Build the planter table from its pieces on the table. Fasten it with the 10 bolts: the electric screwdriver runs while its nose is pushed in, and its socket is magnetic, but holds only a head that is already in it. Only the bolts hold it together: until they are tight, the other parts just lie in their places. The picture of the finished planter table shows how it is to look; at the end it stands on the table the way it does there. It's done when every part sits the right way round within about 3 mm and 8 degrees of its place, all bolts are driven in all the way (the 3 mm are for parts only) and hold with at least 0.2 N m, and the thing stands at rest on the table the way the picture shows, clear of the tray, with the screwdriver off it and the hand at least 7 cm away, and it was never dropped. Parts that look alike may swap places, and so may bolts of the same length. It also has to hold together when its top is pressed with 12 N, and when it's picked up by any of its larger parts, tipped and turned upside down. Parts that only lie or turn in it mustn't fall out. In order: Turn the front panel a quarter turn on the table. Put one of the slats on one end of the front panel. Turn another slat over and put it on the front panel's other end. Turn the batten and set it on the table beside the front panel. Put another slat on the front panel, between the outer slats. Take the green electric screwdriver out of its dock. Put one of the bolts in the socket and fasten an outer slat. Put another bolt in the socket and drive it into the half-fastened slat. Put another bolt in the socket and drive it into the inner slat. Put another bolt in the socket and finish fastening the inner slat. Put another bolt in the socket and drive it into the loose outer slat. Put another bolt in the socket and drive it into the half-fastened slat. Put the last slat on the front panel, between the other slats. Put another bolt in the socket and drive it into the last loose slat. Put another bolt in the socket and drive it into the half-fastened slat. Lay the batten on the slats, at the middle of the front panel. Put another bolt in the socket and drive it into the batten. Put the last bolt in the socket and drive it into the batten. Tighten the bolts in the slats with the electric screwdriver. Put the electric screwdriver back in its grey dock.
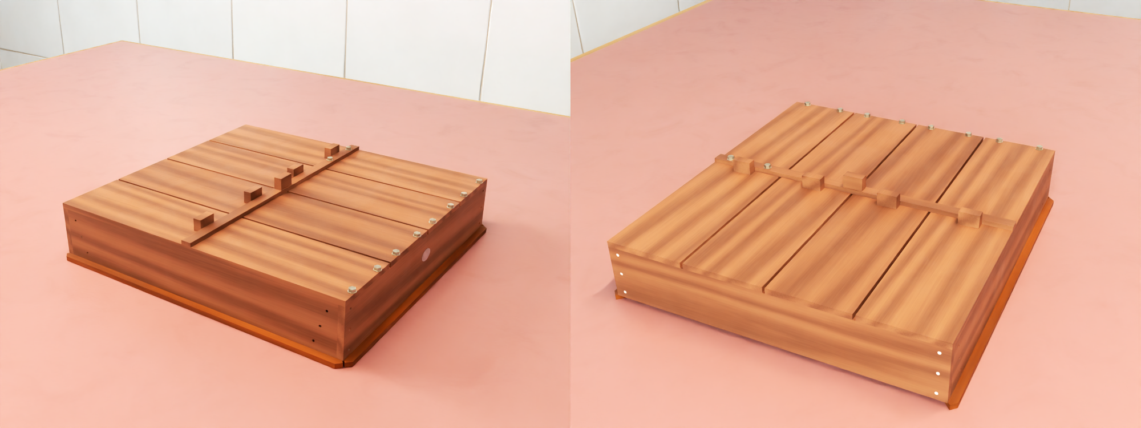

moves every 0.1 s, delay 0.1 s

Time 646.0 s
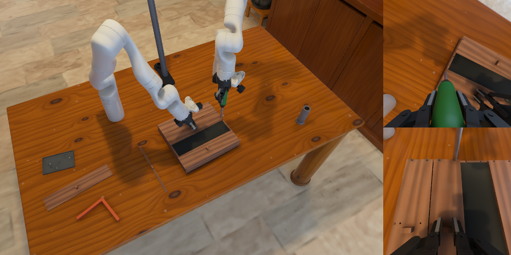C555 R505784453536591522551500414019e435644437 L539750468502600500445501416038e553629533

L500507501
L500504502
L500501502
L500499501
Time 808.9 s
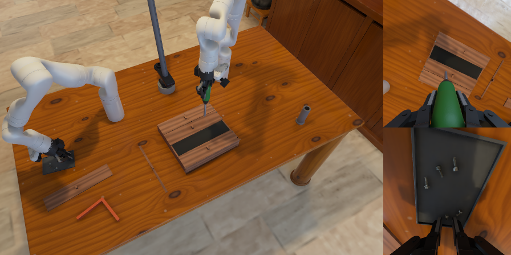C555 R353798416528595515453500588020e375659411 L517728454498600498445497417038e549631527

R501501500492500515500e531482512
R501501501491500516500e534485509
R501502502494500511500
R500502502498500505500
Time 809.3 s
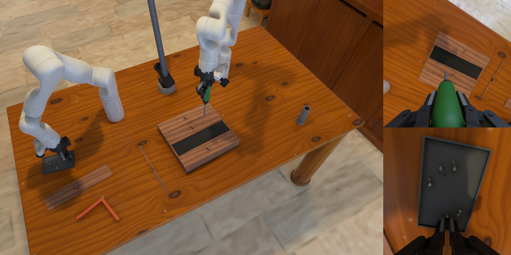C555 R354799416509600504453501588007e386652416 L517728454498600498445497417038e549631527

hold
R500501501500500500495
hold
R500501500
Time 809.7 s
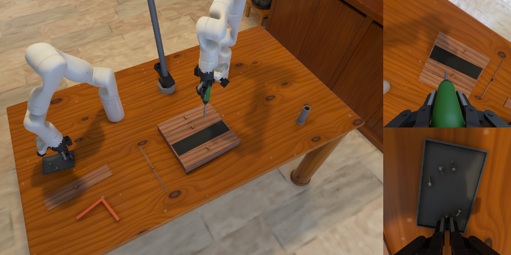C555 R354799416506600502453500588007e388651417 L517728454498600498445497417038e549631527

hold
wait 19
R500500500
R500498500
R500493500
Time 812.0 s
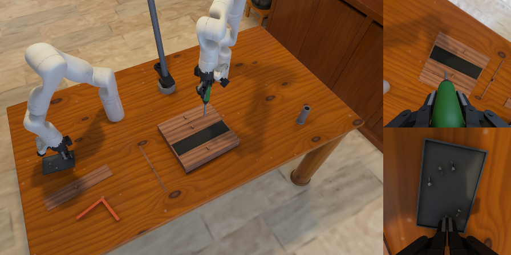C555 R354799417506600503453500588002e388651417 L517728454498600498445497417038e549631527

R501484499
R504478497501497499500
R508476495502493498500
R516479492504487497500
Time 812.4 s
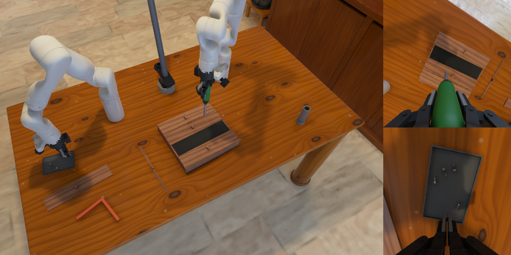C555 R355791416507600503450501587002e392647421 L517728454498600498445497417038e549631527

R525485487505479495500
R534491485506473492500
R541494485506470490500
R545496486505470489500
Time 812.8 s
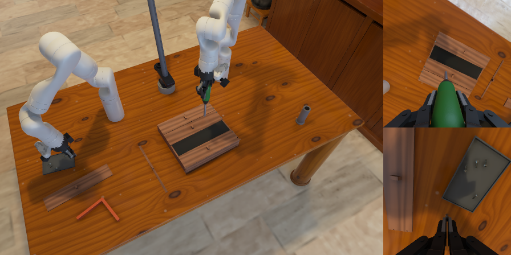C555 R367785410513598513425501566002e399645424 L517728454498600498445497417038e549631527

R546497488504471489500e513506492
R548497491504472488500
R549497494503474487500
R549497497502475487500
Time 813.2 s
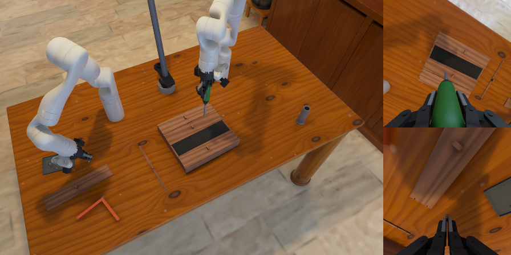C555 R387783406520594526405512529002e405647421 L517728454498600498445497417038e549631527

R549497500502476486500
R550497503502477486500
R550497506501478485500
R551496509500478484500
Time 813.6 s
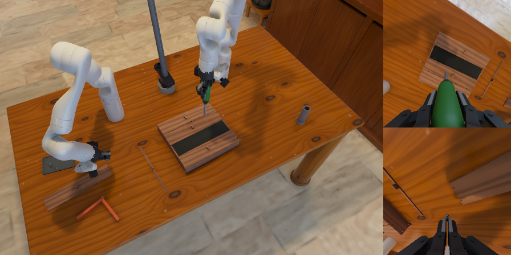C555 R408782406527589538405531494002e408649419 L517728454498600498445497417038e549631527

R549495512500478484500
R547495515500478483500
R546496518499478482500e505505495
R545497521499479481500
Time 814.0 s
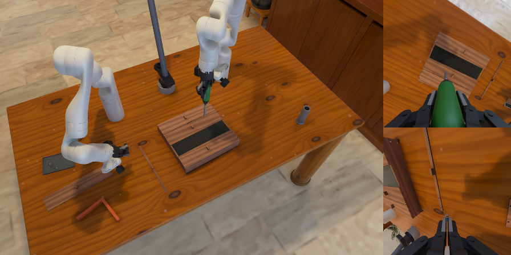C555 R429780411533582547423552464002e409650418 L517728454498600498445497417038e549631527

R543496524498479480500
R540496524498479478500
R538496525498479477500
R537496524497479476500
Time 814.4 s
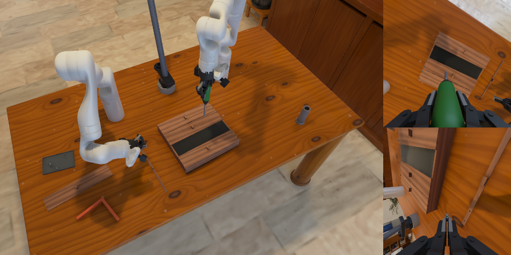C555 R448779421539572557458569442002e411652415 L517728454498600498445497417038e549631527

R537497521496480475500
R537498519497481475500
R538497516497482474500
R540496513496483473500e501523480
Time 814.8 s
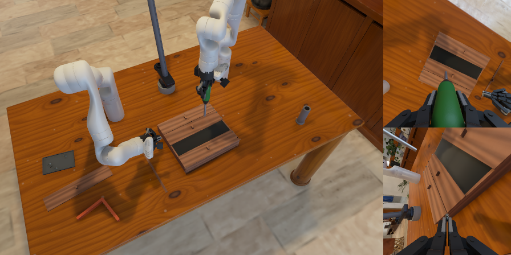C555 R464777430544560567505573432002e409658408 L517728454498600498445497417038e549631527

R543495511495484472500
R545495510494484471500
R546494508494485470500
R548494507494487469500
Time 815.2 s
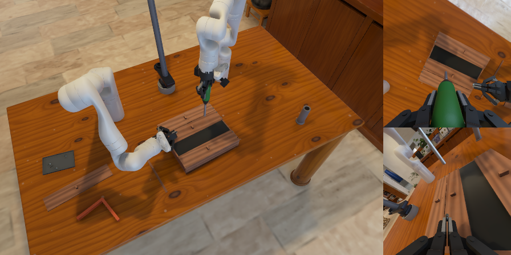C555 R483775435548546574551555433002e411669399 L517727454498600498445497417038e549631527

R549495507494488469500
R548496508494490470500
R545497509494492472500e515537485
R539497512495494478500
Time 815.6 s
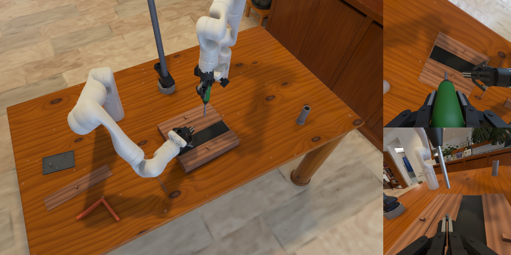C555 R504773438552531580579518442002e414686390 L517727454498600498445497417038e549631527

R531498517497497486500
R523499519498499493500
R516500519499500497500
R510499515
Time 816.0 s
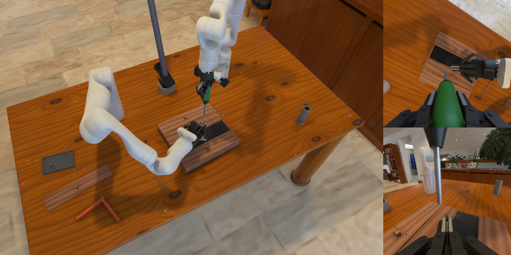C555 R517772445553524582584500446002e422695387 L517728454498600498445497417038e549631527

R505500509
R502501504
hold
R500500501
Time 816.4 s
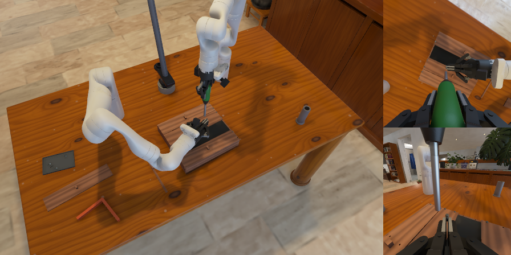C555 R519772449553524581584500445002e423695388 L517728454498600498445497417038e549631527

hold
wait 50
L501499499
L502500497
L504501496
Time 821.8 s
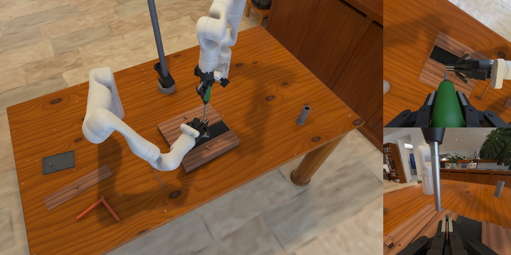C555 R519772449553524581584500445002e424695388 L518728454498600498445497417038e549631527

L506503495
L506502496
L505502497
L503501498
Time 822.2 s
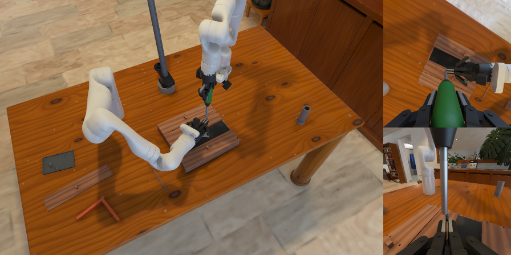C555 R519772449553524581584500445002e424695388 L520729452498600498445497417038e550632525

R500499500 L502502499
L501502500
L500502500
L500501500500507500500e509501497
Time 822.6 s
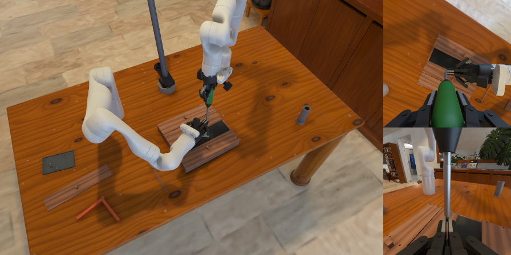C555 R519772449553525581584500445002e424695388 L520730452498600498445497417038e550632525

L500501501500521500500e519503493
L501500501500531500500e525505490
L501500501500535500500e528508487
L501500500501535501500e531511484
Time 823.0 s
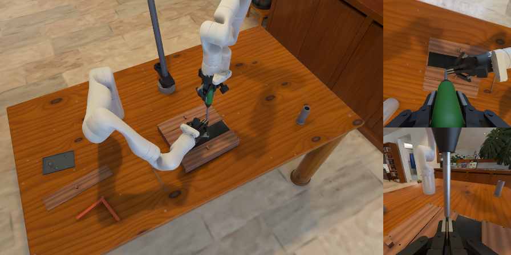C555 R519772449553525581584500445002e424695388 L520730452498600498420497440038e556633523

L501501500501536501500e534514480
L501501500500537500500e537519476
R500499500501500499500 L500501500500537500500e538524472
L501501500501536500500e537530467
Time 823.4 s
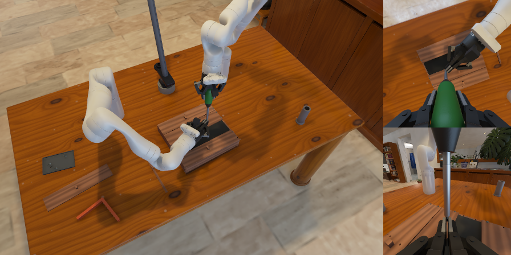C555 R519772449553525581584500446002e424695388 L521730453498600499400498491038e570639515

L501502499501526501500e527524474
hold
L499502499500491500500e492493507
R500499500501500500500 L499502500500473499500e474477524
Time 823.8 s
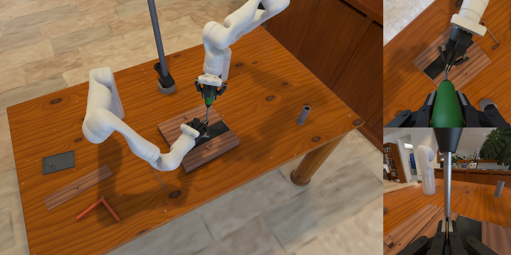C555 R519773449553524581584500445002e424695388 L521730452497600502402496519038e581648505

R500498500 L499501500499464499500e463472531
L499501500499463500500e462475530
L499500500499463499500e463480526
R500501500 L499499499498464499500e465485521
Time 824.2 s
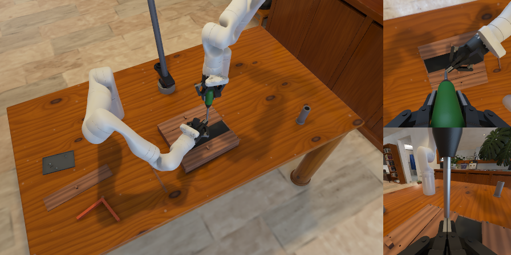C555 R519772449553524581584500445000e423696387 L521731452497600500405497468038e568638515

L500499499498465500500e469488518
L500499499499466500500e472491515
R500499500 L500498499499468500500e475494511
R500500500 L500499500499479500500
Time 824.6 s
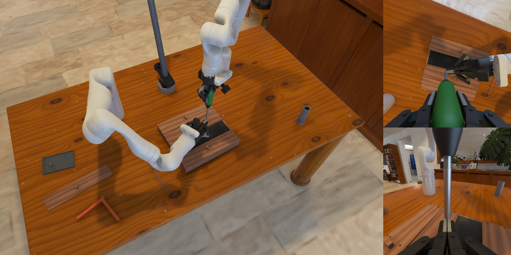C555 R519772449553524581584500445000e424696387 L520731452498600498435497424038e555633523

L500499500499500500500
L500500500500507500500
hold
L500499500
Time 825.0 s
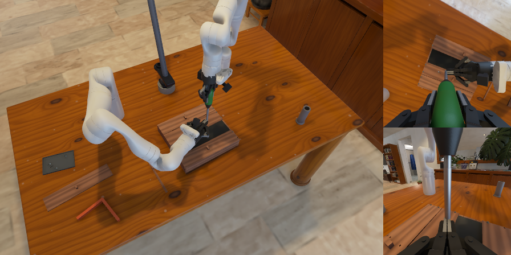C555 R519772449553524581584500445000e424696387 L520731452498600497440496420038e552632524

hold
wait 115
L500498500
L502496501
R499500498 L508493503
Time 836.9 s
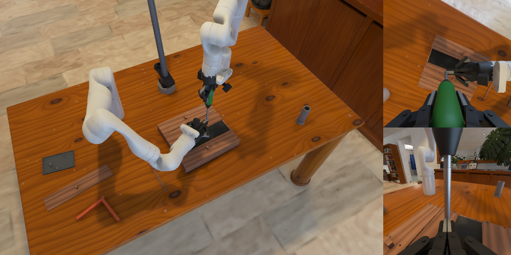C555 R519772449553524581584500445000e424696387 L520731452498600497439497421038e552632524

R497500496500500500508 L517493506
R494501491499500501500 L529495510
R493501491497501505509 L538497513501500500500
R495501494493502511500 L544498514
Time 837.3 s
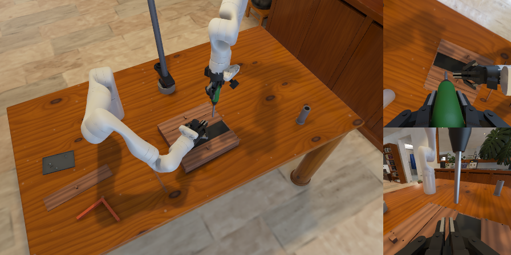C555 R517773446553525581584501445008e423695387 L530729455498600497439497421038e553631529

R498501502489502516500 L545499515
R500501507486503519500 L546499516
R501500509484504520500 L546499516
R502499510484505520500 L547499516
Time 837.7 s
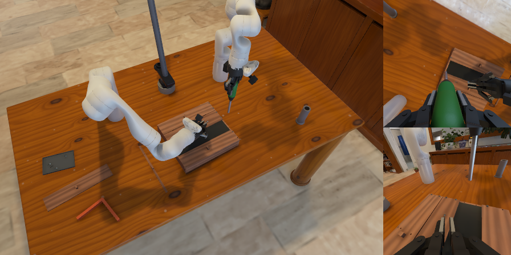C555 R517773447547550573580512441008e427677398 L549729462498600498439497421038e556629538

R502499509485505519500 L545499516
R502499508485505518500 L540499514
R502499507486506516500e526465559 L531499511
R503498508487506514500 L519499507
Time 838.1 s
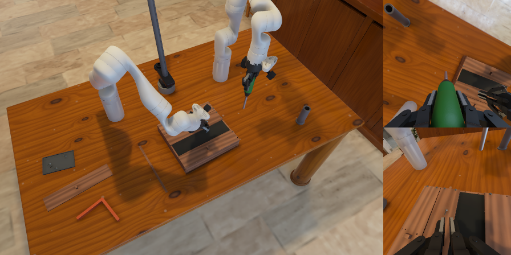C555 R517773451534576556570519431008e438657420 L568729468497600498439497421038e556628544

R503498507487505513500 L509499504
R502498507487505512500
R501499507487505512500
R502500506487505512500
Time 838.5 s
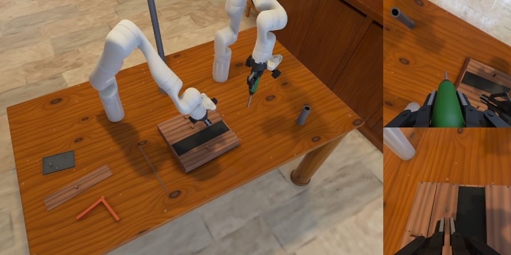C555 R518772454523590538560518422008e446647441 L572729469498600498440497420038e557628545

R502500506487506511500
R501500506487506511500
R502500506487505510500
R501502506487505510500
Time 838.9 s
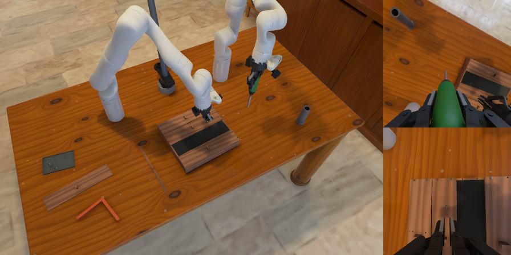C555 R519771457510598520550512414008e452644458 L571729469498600498439497420038e557628545

R501505506487506510500
R501508506488506510500
R502511505489504508500
R501517503493502505500
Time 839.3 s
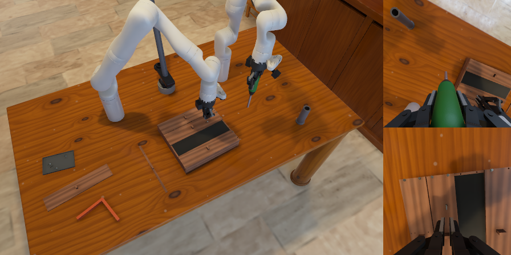C555 R520773459497600502541503409008e460646472 L571729469498600498439497420038e557628545

R500517502497501503500
R500513499
R501506500499500500500
hold
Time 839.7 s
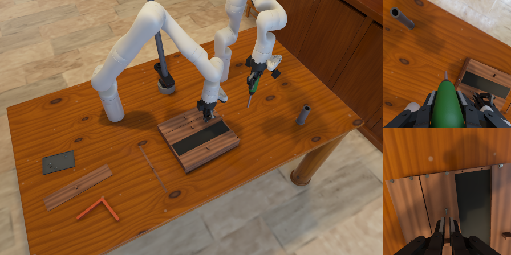C555 R520779460493600498540500408008e466650476 L571729469498600498439497420038e557628545

hold
hold
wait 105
R500502500500499500500
R499503500
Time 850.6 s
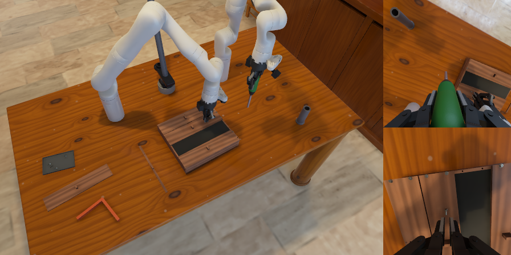C555 R520779460494600497540500408008e466650476 L571729469498600498439497420038e557628545

R499507501500498500500
R499510501500496500500
R499511501500496500500
R500508500
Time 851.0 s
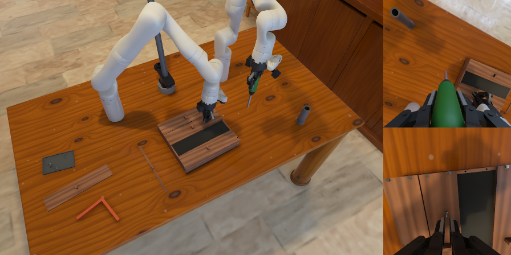C555 R520782460494600497543500410008e467651476 L571729469498600498439497420038e557628545

R500505501
hold
R500501500
R500501500500500500492
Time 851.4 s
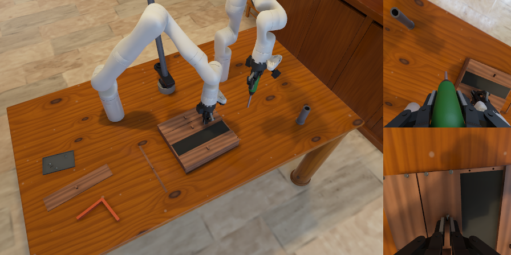C555 R520784460494600497544500410008e468652476 L571729469498600498439497420038e557628545

hold
R500500500
hold
hold
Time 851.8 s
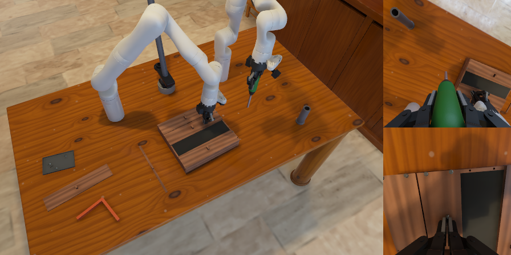C555 R520785460494600497544500410002e468652476 L571729469498600498439497420038e557628545

hold
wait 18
R500499500
R500497500 L498499500
R501492500 L497499499
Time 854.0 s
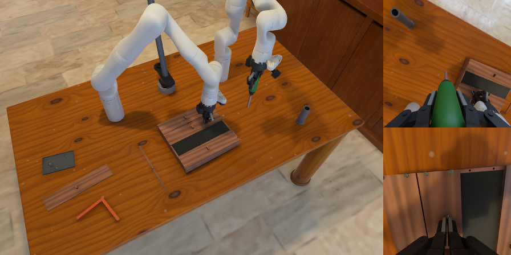C555 R520784460494600497544500410002e468652476 L571729469498600498440497420038e557628545

R500484500 L496499499
R500478499502499499500 L496499499
R500479497505498497500 L492499498
R499484495508497495500e484490483 L488498497500499500500
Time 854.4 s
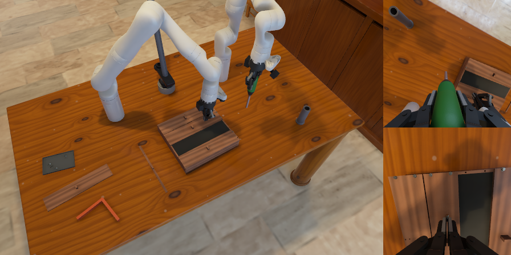C555 R520777460496600498546501411002e464649475 L570729469498600498440497420038e556628545

R498489494510496493500 L485498496
R498493493512495492500 L484498496
R497496492513495491500 L483499495
R497498492513495490500 L481499494500499500500
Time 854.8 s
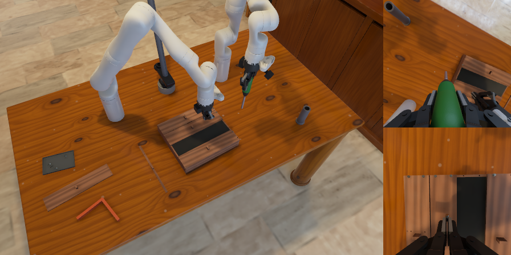C555 R519773457505599513552509415002e457645466 L563728467498600498440497420038e556628544

R497499492513495490500 L479499493
R496500492513494490500 L477499494
R496501491513495489500 L477499494
R497501491512495489500 L473499492500499500500
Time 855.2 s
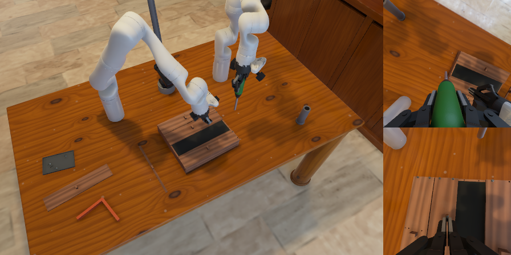C555 R518773454518593532561515422002e450645450 L554728465498600498441497419038e555628542

R497501491513495488500 L462498488500498500500
R497500491513495487500 L452497485500498500500e500504481
R496501490514495487500 L449497485500498500500
R496500490514495486500 L452499487
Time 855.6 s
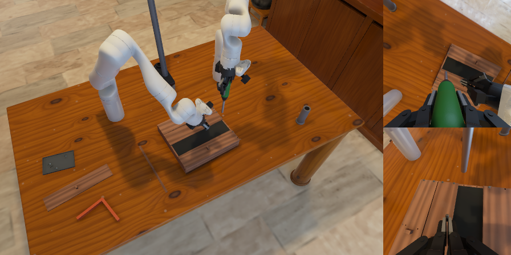C555 R516773450531582549569516430002e442650432 L536728459498600498443498418038e555629537

R496500489515495484500 L456500489500499500500
R495499489516495483500e476539446 L465500491
R495500488516495481500 L478499494500499501500
R496499488517495480500 L490499497
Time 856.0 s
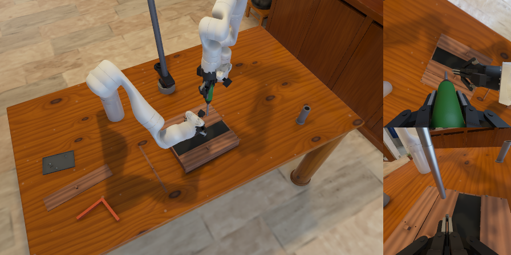C555 R514772445543560567578512439002e432663411 L519728455499600498445498417038e552631527

R497500489517495479500
R500500494515497481500
R505500504511498486500 L500499500
R510500514507499492500
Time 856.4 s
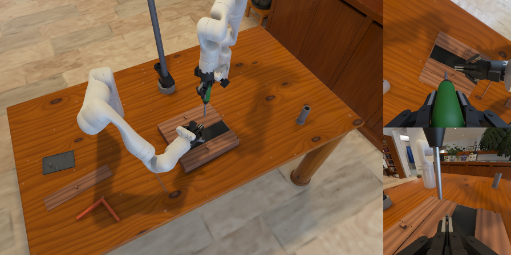C555 R514772442552530580583502445002e421687391 L518728455498600498445497416038e551632526

R512500518
R511500518501500499500
R507500512
R503500505
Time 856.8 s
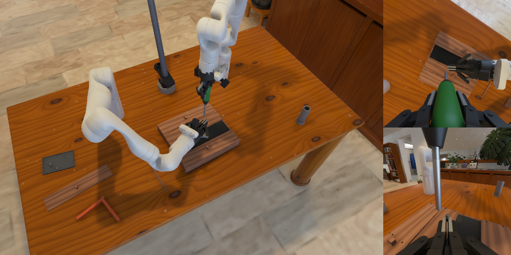C555 R519772449553524581584500446002e423694388 L517728455498600499445498416038e551632526

hold
hold
hold
R500500500
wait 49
L501499500
L502499498
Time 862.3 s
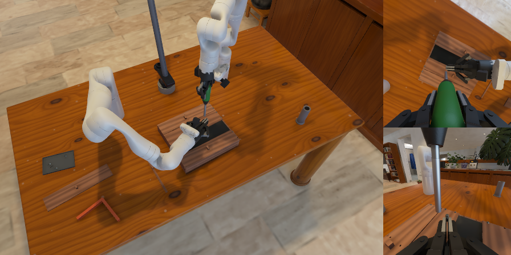C555 R519772449553524581584500445002e424694388 L518728455498600499445497416038e551632526

L504499497
L505500495
L506501495
L505501495
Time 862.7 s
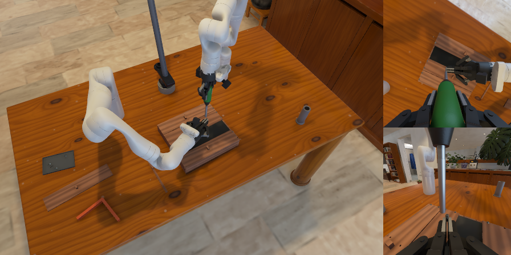C555 R519772449553524581584500445002e424694388 L519728453498600498445497416038e552632525

L503501497
L501502499
L501503500
hold
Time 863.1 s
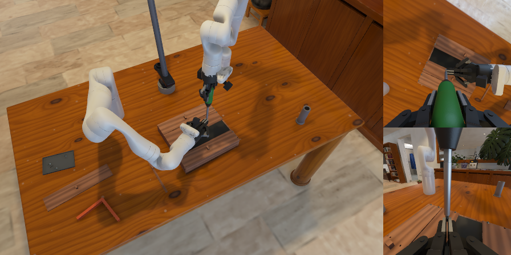C555 R519772449553524581584500445002e424694388 L520729452498600499445498416038e552632524

L500501500500504499500
R500499500 L500500500500517499500e513503495
L501500500500529500500e524506490
L502500500500534500500e529508488
